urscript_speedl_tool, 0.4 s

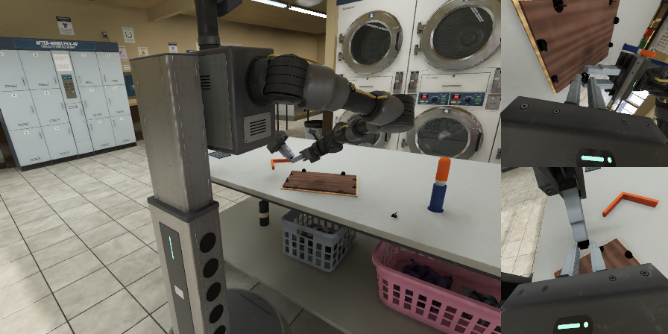R 191 382 1188, -65 51 57, 66 0 75, 20. L 170 371 1206, 58 64 -51, 48 -77 -42, 14. Base. Camera 492, -2 32 95, 100 5 0

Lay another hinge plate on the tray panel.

speedl(in_tool([0.000, 0.000, 0.000, 0.00, 0.00, 0.00]), a=5) # right
rq_move(254) # right
speedl(in_tool([0.001, 0.000, 0.006, 0.00, 0.00, 0.00]), a=5) # left
rq_move(255) # left
set_base([0.000, 0.000, 0.000])
